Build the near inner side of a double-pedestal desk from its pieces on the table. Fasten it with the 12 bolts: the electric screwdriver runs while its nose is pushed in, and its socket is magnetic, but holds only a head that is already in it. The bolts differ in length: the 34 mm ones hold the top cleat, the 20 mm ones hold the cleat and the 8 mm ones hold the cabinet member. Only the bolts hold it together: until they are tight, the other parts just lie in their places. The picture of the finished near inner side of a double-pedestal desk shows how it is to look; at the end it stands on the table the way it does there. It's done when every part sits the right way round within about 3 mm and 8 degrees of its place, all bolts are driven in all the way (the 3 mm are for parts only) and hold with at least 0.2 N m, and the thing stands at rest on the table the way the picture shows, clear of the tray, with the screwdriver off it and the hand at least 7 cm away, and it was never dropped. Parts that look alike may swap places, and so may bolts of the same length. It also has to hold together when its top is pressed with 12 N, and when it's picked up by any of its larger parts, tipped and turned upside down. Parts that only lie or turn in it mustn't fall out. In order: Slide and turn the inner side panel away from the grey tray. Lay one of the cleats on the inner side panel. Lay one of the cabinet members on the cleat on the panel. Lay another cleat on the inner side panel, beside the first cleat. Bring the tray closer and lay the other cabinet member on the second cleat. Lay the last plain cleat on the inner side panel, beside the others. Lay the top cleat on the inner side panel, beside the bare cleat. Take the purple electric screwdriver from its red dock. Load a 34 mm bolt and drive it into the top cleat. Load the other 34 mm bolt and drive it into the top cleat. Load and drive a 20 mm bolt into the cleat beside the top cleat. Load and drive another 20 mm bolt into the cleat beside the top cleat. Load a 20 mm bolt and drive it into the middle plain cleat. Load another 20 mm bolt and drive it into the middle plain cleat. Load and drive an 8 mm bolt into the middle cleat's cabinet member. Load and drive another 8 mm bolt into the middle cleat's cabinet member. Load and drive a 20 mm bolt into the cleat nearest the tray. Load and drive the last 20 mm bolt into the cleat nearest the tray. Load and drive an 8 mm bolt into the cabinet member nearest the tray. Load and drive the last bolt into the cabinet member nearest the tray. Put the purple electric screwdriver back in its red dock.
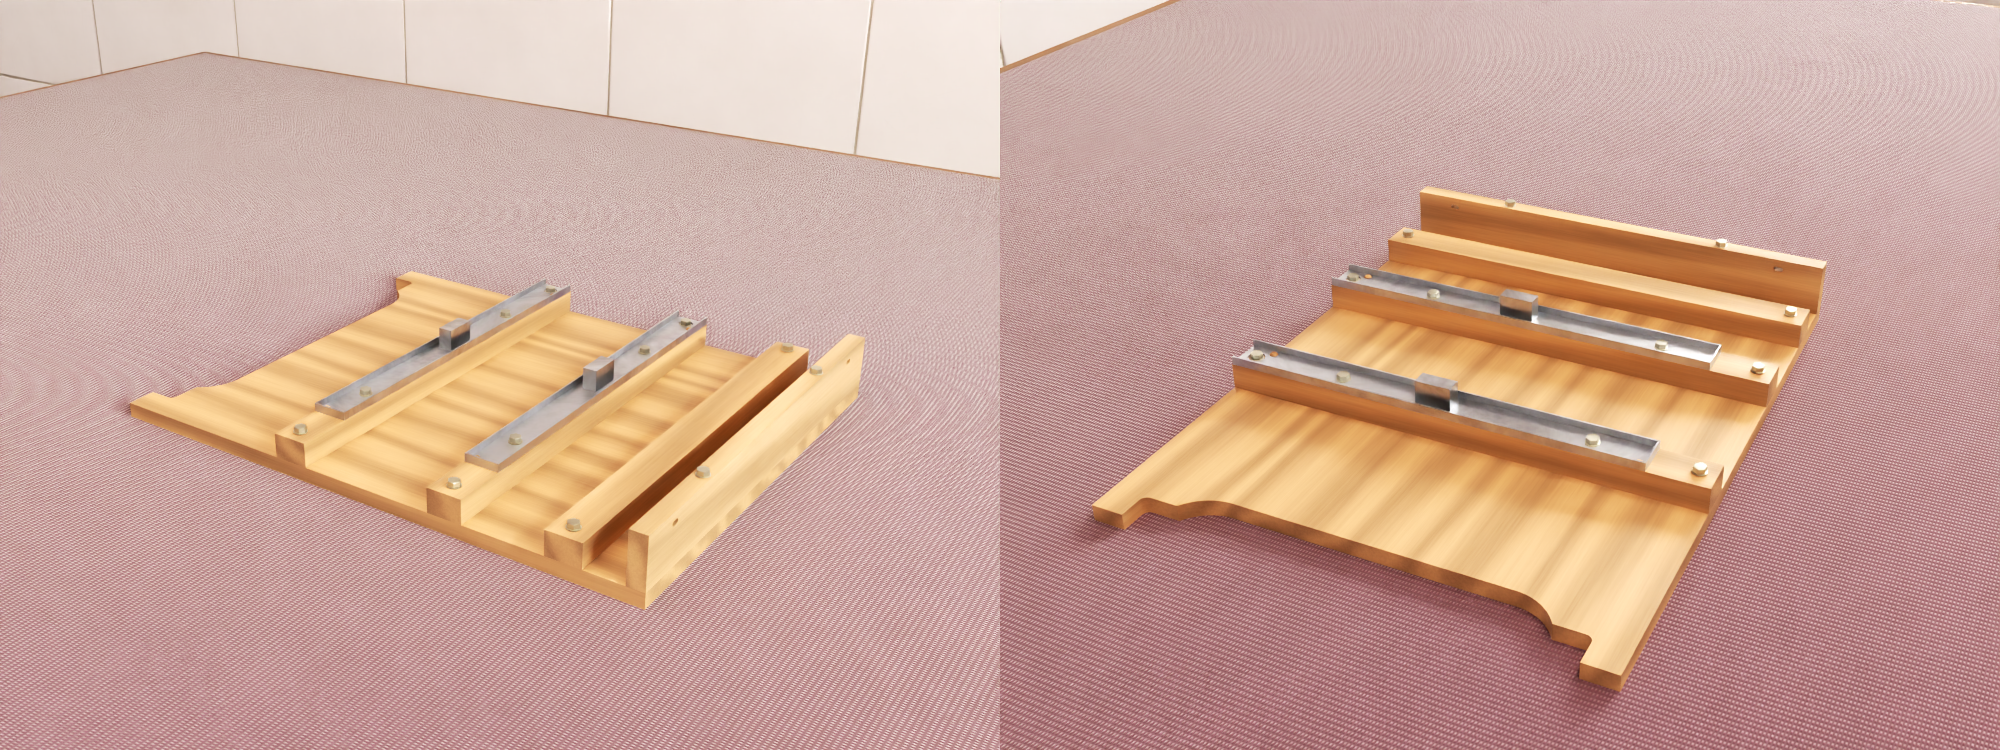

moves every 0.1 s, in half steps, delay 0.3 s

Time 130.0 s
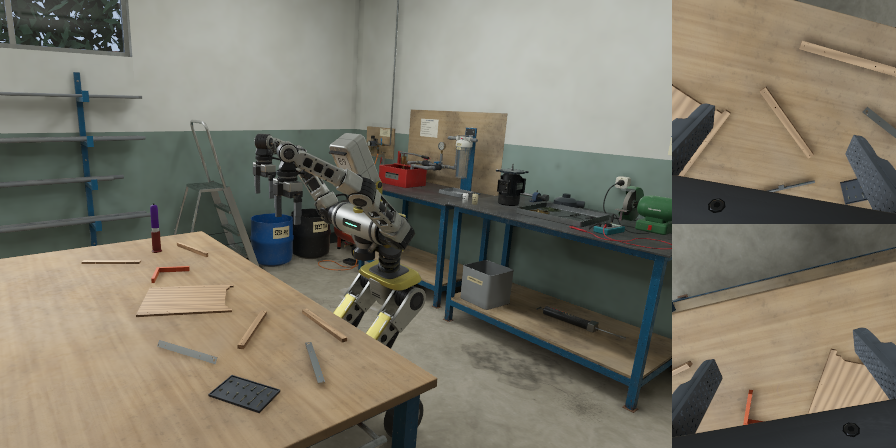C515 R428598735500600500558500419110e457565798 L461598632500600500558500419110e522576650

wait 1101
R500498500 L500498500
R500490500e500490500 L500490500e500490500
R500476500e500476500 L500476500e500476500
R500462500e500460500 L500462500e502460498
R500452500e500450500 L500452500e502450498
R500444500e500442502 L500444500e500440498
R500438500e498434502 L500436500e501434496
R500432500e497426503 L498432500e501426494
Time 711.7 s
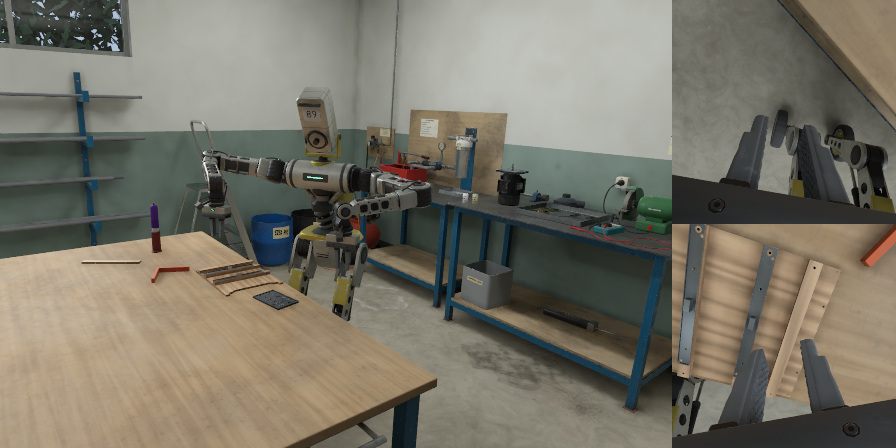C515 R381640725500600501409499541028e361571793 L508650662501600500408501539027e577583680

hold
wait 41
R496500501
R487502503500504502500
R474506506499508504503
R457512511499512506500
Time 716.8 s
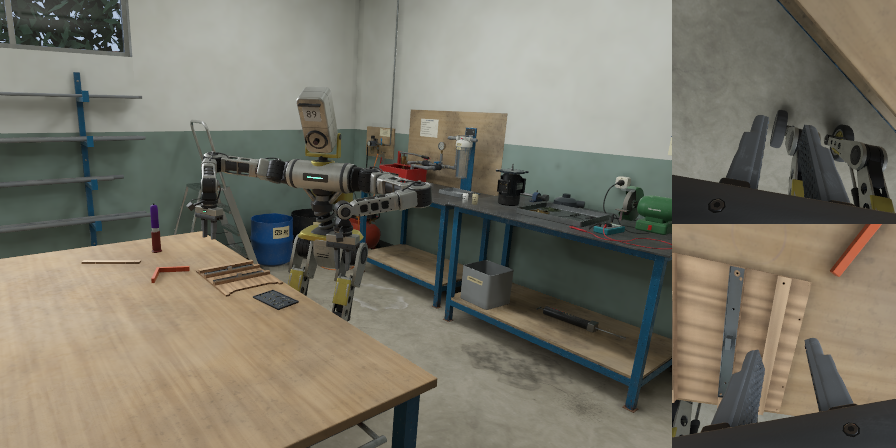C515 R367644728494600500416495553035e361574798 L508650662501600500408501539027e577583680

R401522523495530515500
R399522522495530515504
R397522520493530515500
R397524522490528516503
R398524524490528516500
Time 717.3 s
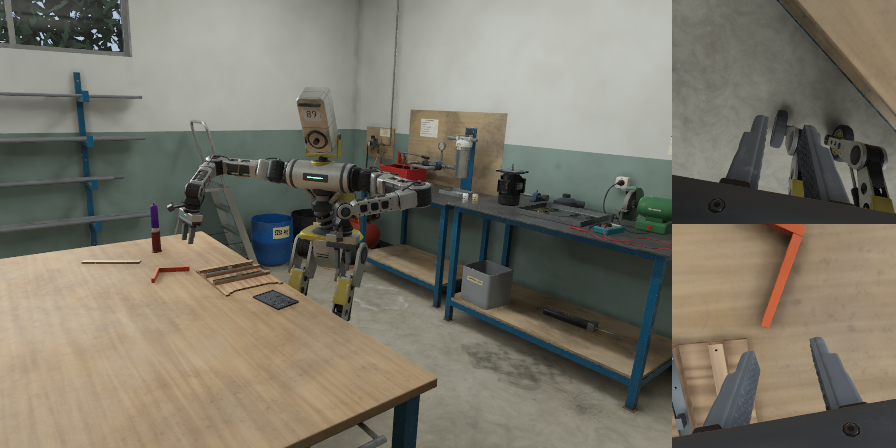C515 R341650735480598499434487574047e362578804 L508650662501600500408501539027e577583680

R398524526491528514500
R398522524489528514500
R398522524488528516503
R398522526486528515500
R400524527486528515500
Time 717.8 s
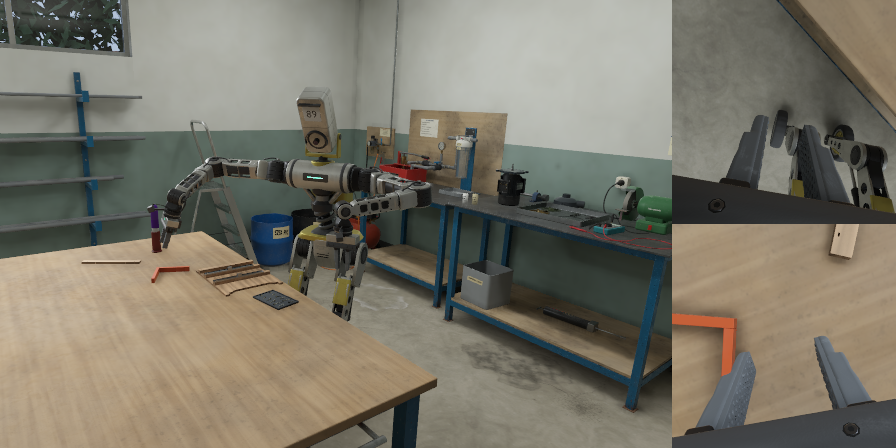C515 R314657741468595498458488590050e362580803 L508650662501600500408501539027e577583680

R402522525487526513500
R409520521487524513500
R423518515489520512500
R442514510492516508500
R462510504492510506500
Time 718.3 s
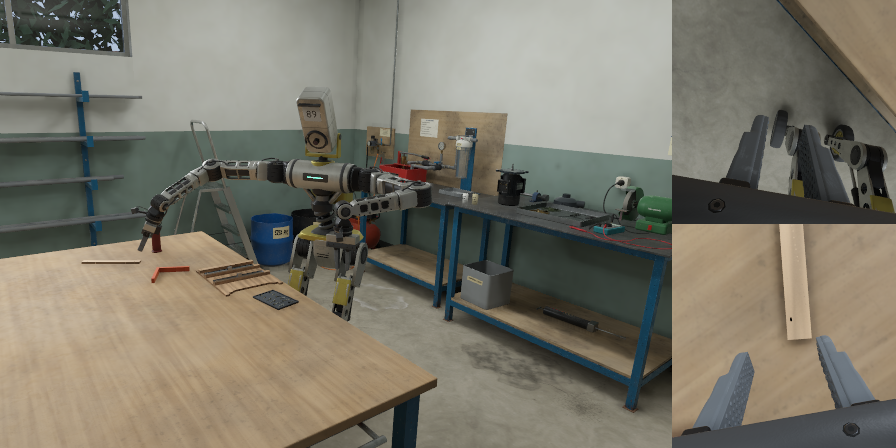C515 R287663748455589497483495598053e361583794 L508650662501600500408501539027e577583680

R477506501495506505500
hold
hold
hold
hold
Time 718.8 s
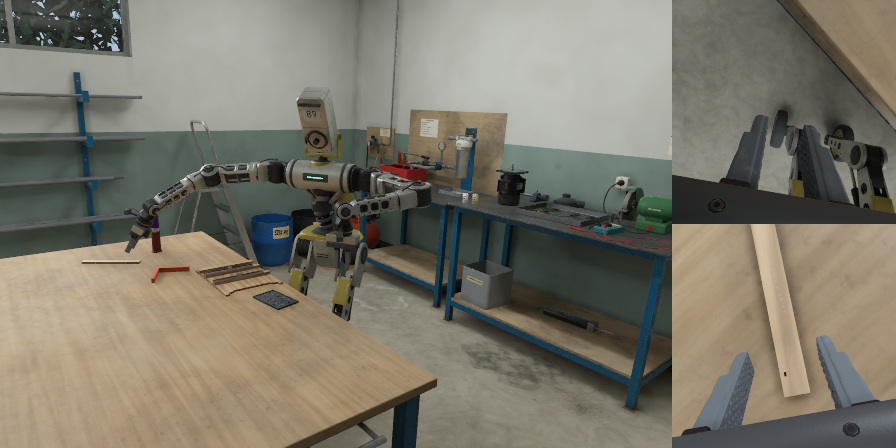C515 R278665750450587497492499600053e361587788 L508650662501600500408501539027e577583680

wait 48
R500500500500500500497
R500504500500500500507
R500510500500500500492
R502522500
R502534500
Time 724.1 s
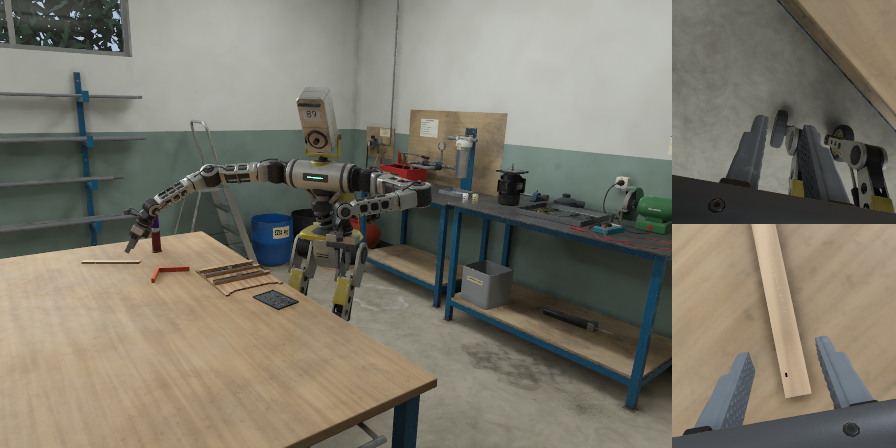C515 R278665750450587497492499600050e361587787 L508650662501600500408501539027e577583680

R502540502500500500497
R502540500
R500536500
R500528500
R500518502
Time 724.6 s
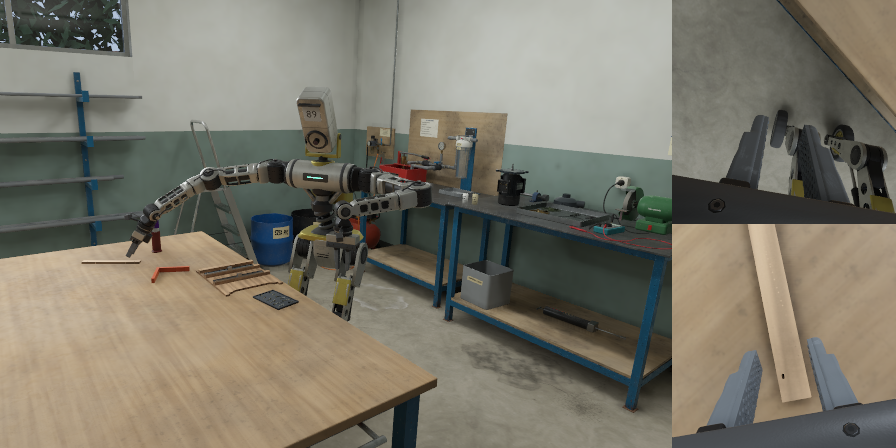C515 R278673750450587497492499600039e361592784 L508650662501600500408501539027e577583680

R500510500
hold
R500502500
hold
hold
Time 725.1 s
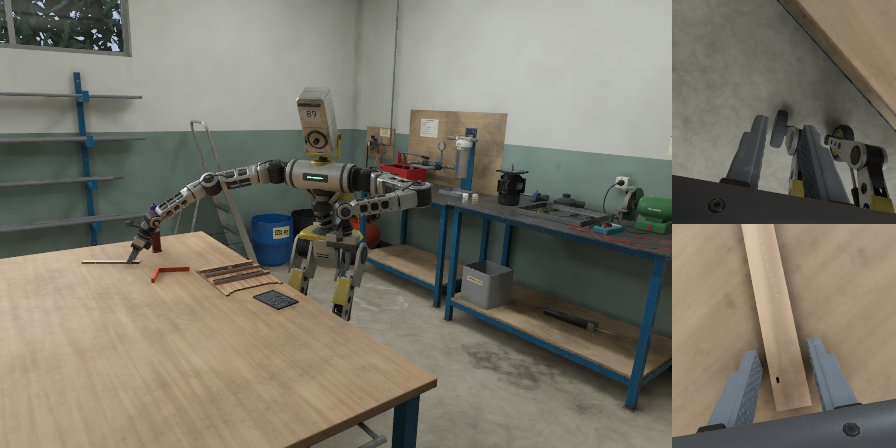C515 R278678750450587496492499600039e362596781 L508650662501600500408501539027e577583680

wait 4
R500500500500500500492
hold
hold
R500500500500500500492
hold
R500500500500500500492
